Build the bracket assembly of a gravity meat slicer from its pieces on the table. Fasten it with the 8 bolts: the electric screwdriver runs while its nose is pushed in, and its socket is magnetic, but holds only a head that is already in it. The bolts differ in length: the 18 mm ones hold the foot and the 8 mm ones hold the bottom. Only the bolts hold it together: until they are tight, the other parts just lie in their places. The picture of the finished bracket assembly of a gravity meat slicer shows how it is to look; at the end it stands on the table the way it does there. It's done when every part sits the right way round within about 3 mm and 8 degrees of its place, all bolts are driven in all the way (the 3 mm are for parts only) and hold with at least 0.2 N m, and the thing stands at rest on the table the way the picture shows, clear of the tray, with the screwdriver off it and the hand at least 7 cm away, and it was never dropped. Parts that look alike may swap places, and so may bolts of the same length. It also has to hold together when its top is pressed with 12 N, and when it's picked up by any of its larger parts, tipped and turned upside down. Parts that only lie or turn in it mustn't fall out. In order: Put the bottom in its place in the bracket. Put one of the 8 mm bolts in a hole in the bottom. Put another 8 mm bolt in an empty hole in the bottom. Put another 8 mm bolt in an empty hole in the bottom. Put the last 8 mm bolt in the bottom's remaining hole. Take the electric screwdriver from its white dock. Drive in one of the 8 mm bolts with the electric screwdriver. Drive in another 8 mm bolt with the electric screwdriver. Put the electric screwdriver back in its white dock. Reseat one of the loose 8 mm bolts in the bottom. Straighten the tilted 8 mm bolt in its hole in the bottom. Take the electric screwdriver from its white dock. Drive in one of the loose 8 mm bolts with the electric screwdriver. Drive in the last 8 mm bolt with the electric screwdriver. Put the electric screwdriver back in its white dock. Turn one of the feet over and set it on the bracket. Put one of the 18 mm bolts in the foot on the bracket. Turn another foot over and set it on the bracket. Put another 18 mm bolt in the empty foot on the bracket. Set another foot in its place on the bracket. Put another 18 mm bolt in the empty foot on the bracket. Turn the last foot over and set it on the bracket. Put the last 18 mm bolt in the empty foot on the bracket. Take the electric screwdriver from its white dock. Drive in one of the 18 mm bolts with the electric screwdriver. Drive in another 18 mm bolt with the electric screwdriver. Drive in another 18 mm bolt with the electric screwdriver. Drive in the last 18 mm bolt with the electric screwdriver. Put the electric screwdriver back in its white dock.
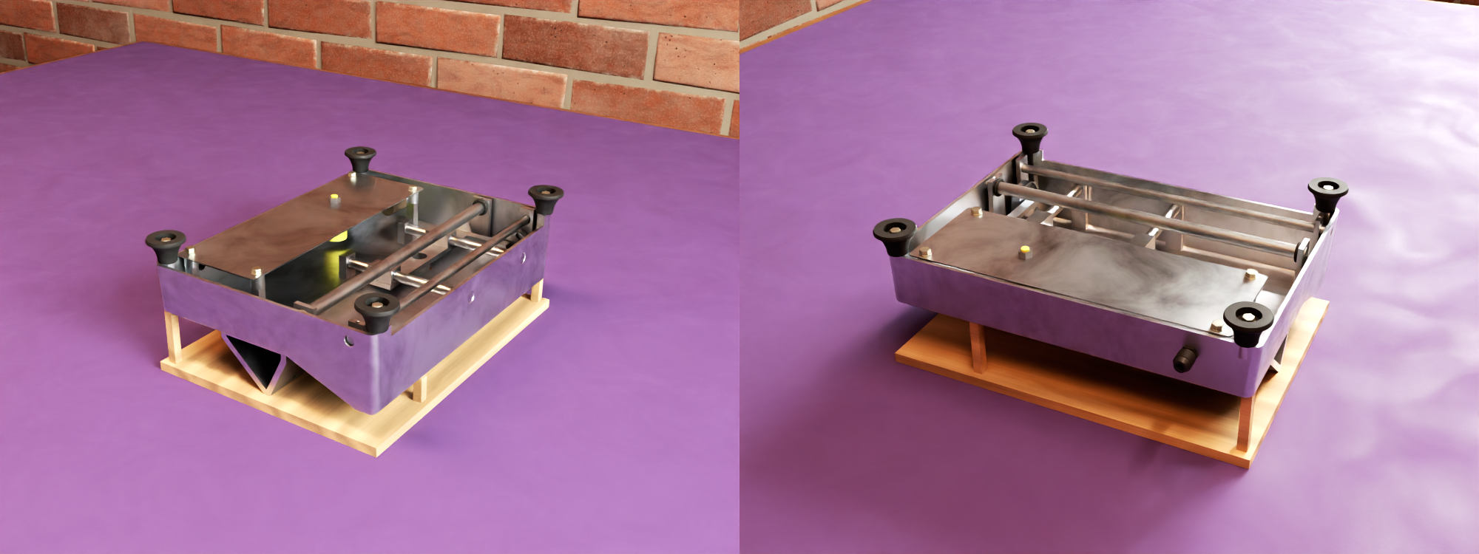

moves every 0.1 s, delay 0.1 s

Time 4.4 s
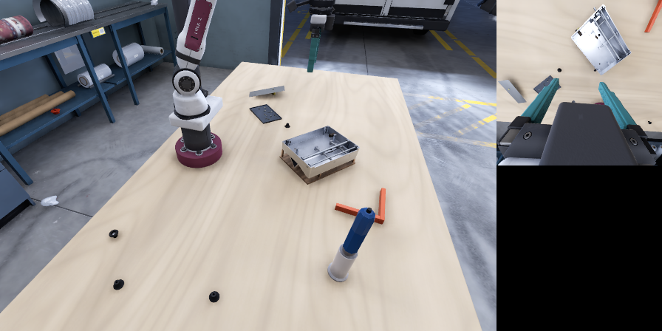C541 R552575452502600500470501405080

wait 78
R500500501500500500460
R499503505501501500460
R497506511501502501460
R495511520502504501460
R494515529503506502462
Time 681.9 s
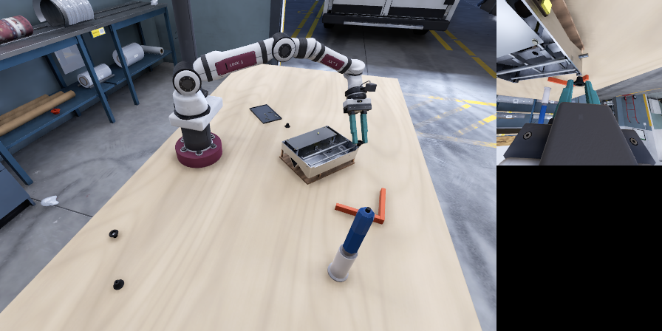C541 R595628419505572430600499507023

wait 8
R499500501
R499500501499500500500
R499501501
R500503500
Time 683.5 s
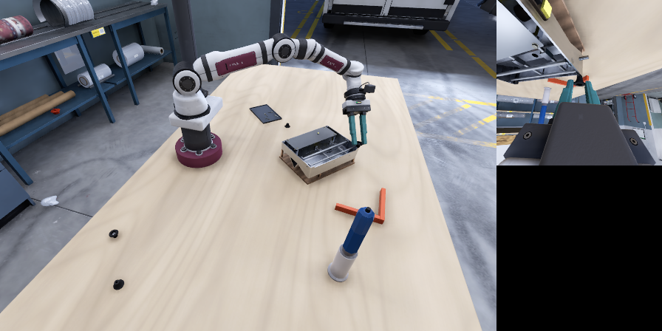C541 R595629419506571430600499507023

hold
R500501500
hold
R500501500
hold
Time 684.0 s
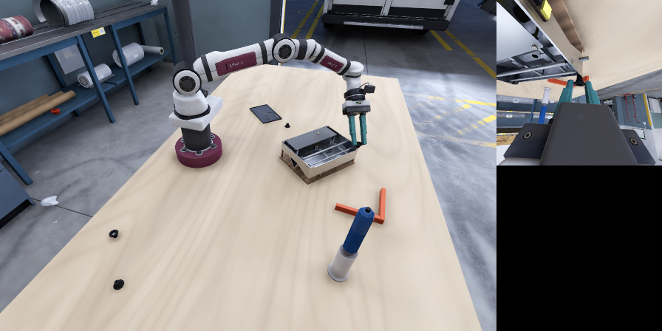C541 R595629419506571430600499507023

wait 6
R500501500500500500514
R500501500500500500509
hold
hold
hold
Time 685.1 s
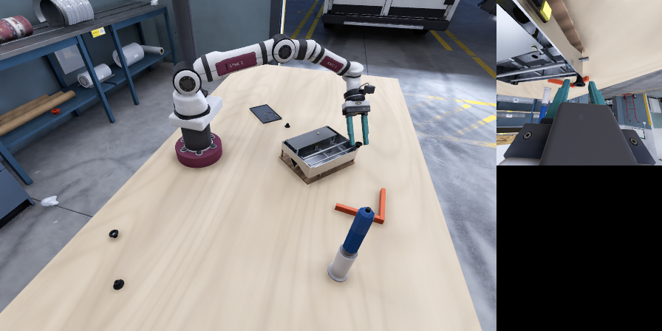C541 R595629419506571430600499507034

hold
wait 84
R500499500
R500497500
R500495500
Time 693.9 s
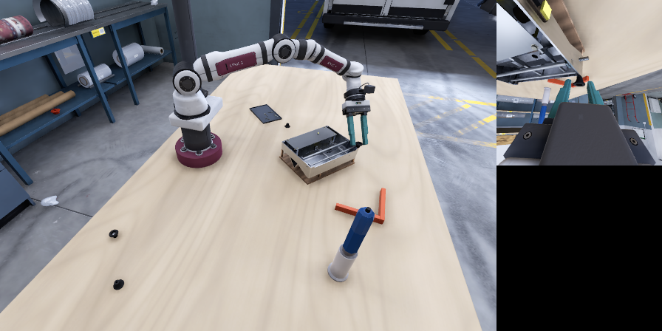C541 R595629419506571430600499507032

R500492500
R499488501501500500494
R496484502501502500500
R491485506501505498500
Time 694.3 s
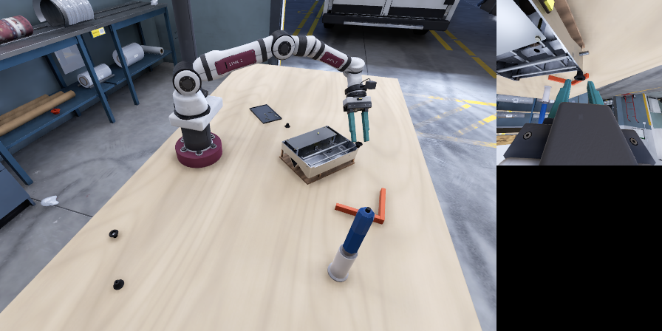C541 R595625420506571430600499507028

R485490513503509496494
R479495520505513495500
R475497524506516494500
R473498526506518494500
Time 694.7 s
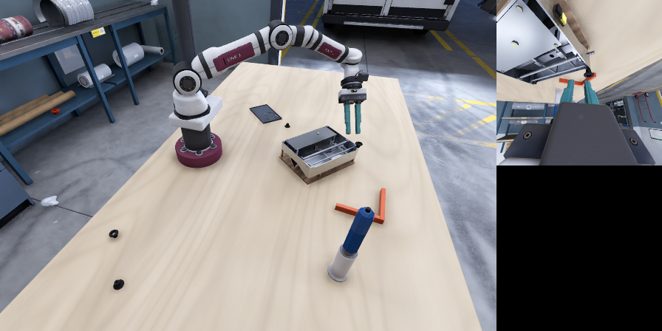C541 R587621427500575434599491489020

R472499527506518494500
R472500527506518494500
R471500526507518493500
R470501527507519493500
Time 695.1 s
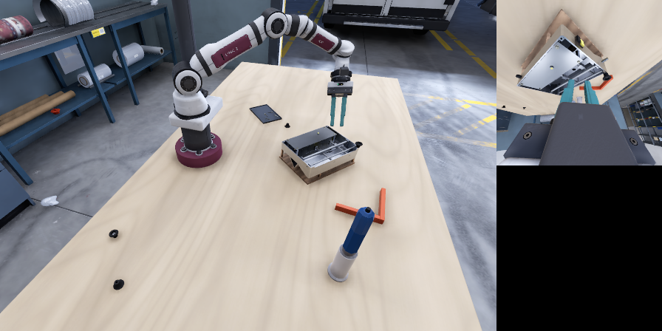C541 R575621438492581442592483464020

R471501527507519494500
R472502528507518494500
R472503529507518493500
R473504529507519493500
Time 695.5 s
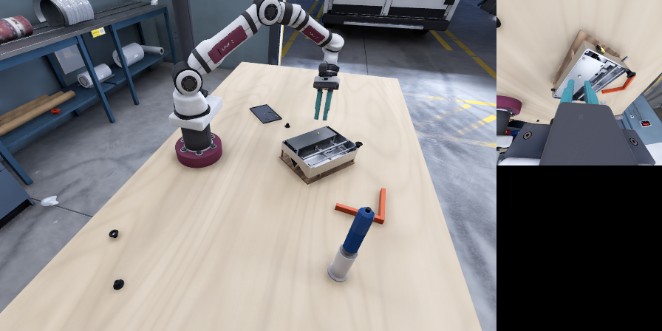C541 R563622450488588453578479440020

R473504527507519494500
R474505527507518494500
R474506527507518493500
R474507527507518493500
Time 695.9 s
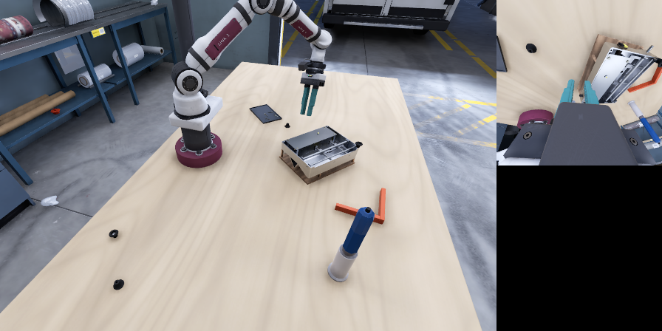C541 R553624461487593465557478421020

R473508527507519494500
R474509527507519494500
R475510528507518493500
R476510528507518493500
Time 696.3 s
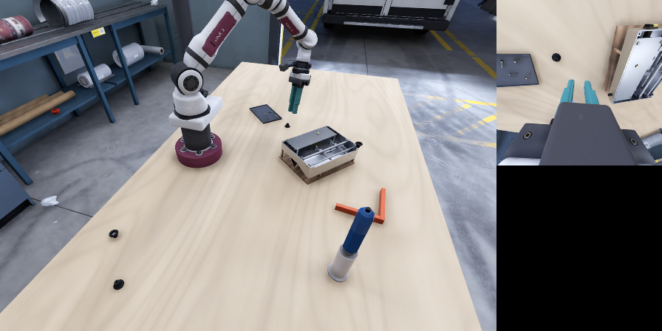C541 R542627473489597477532482407020

R476510527508518493500
R475510526508518493500
R475510527507518493500
R475510528507518494500
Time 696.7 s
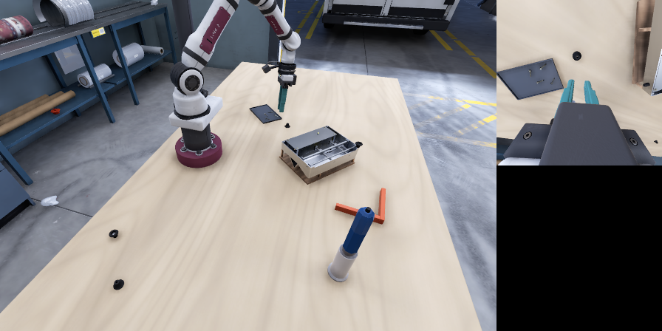C541 R533631482495599487509488401020

R474512528507518494500
R476514525507517494500
R480517521506514495500
R485520515505510496500
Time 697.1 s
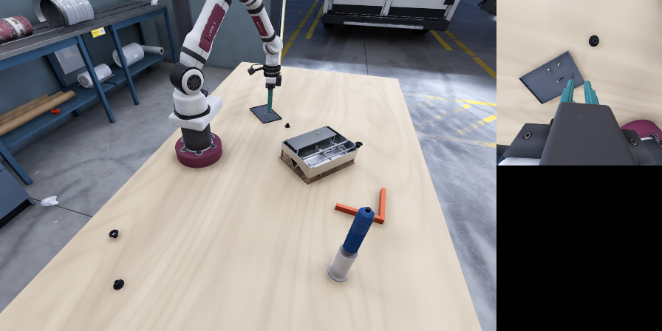C541 R523636493502600496484497401020

R491520509503505498500
R496517504502502499500
R499513501501501500500
R500510500
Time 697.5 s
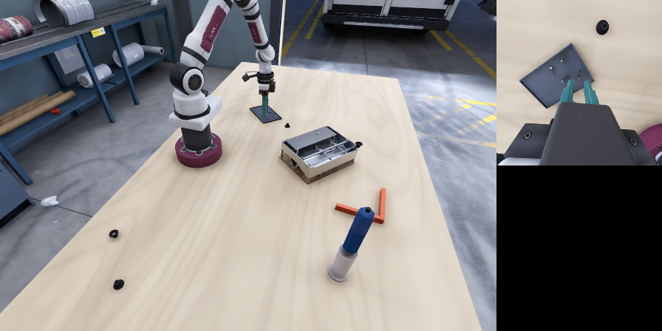C541 R520644496505600500477501403020

R500507500
R500504501
R500503501
hold
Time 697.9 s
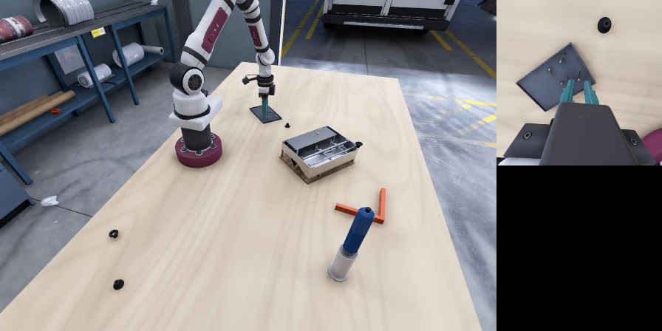C541 R520646497505600500477501403020

R500501500
R500501500
R500502500
hold
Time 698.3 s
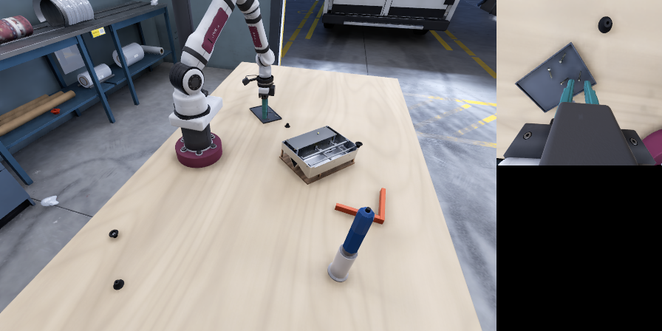C541 R520647497505600500477501403020

R500501500
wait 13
R500500500500500500494
R500500501500503500500
R500501501500506500500
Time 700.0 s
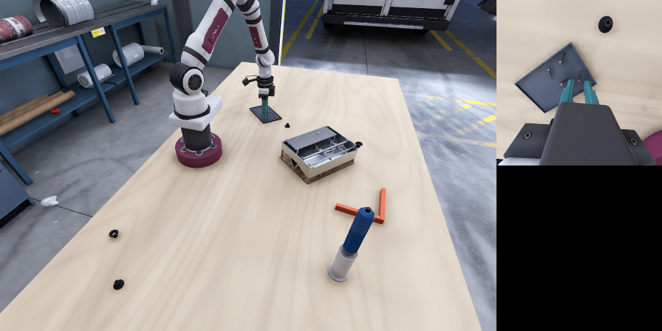C541 R520648497505600500477501403020

R499502501500506500496
R499502500500504500500
R500503500500502500500
R500503500500501500500
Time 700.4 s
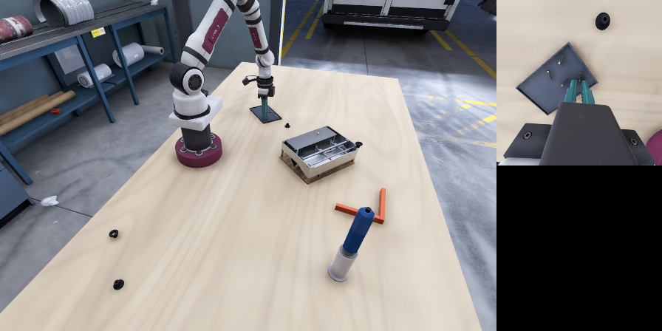C541 R520648497505600500469501405009

hold
hold
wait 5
R500501500
R500501501
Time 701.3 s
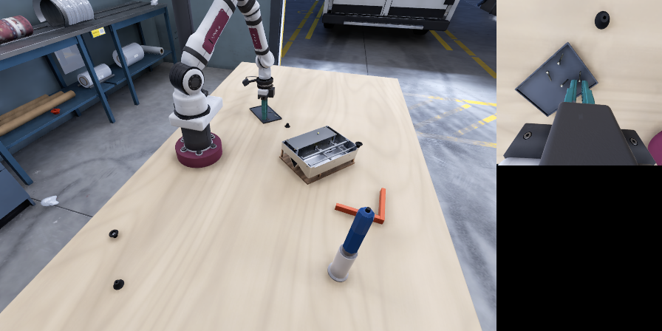C541 R520649497505600500469501405009

R500501501
hold
R500501500
hold
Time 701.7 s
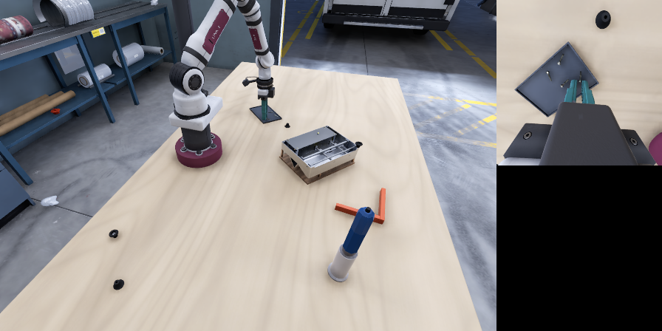C541 R520649497505600500469501405009

R500501500
hold
R500501500
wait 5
R500501500500500500497
hold
hold
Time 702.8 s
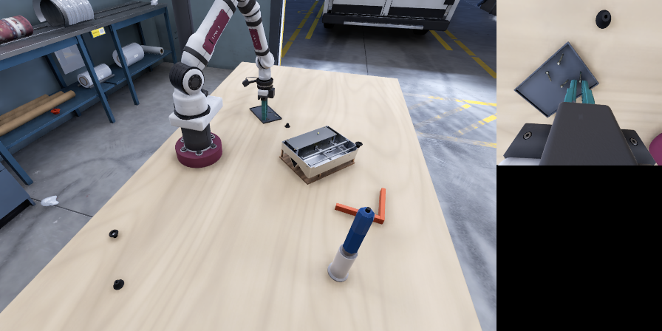C541 R520650497505600499469501405007

hold
hold
R501498500500500500497
R501495500
R500492500500500500504
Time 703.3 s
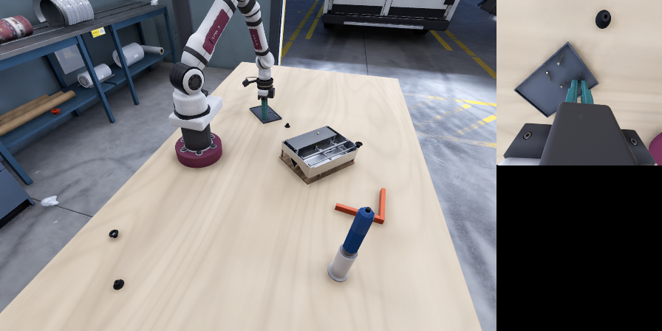C541 R520649497505600499469501405006

R499491500
R500491500
R500491500
R500494500
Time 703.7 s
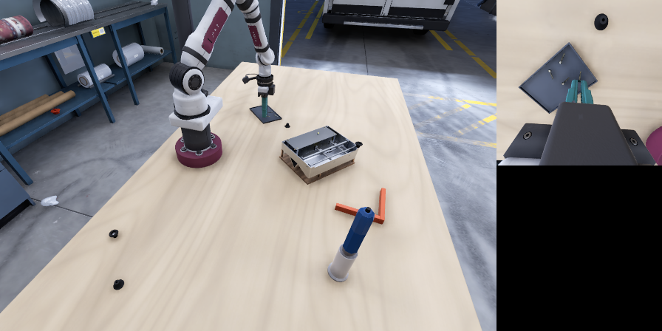C541 R520646497505600500469501405006

hold
hold
hold
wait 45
R501496500
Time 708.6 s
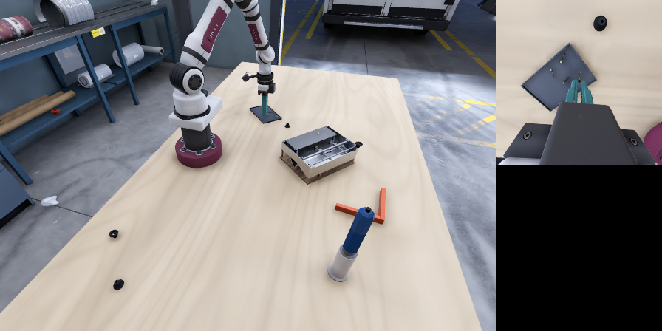C541 R520644497505600499469501405006

R502486500501501500500
R505478496503503501500
R512478489507506503500
R518482482510510505500
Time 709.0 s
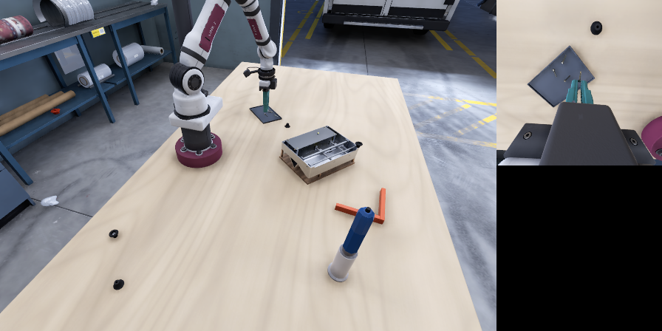C541 R521638496504600503466504406006

R521484478513512506500
R522486476513512506500
R523487475513513506500
R523487476513513506500
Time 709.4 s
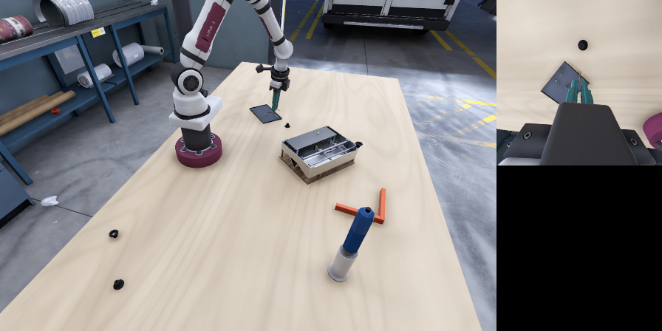C541 R530631487497598521450517415006

R523487477514513506500
R524488477513512506500
R524489476513513506500
R523489476513513506500
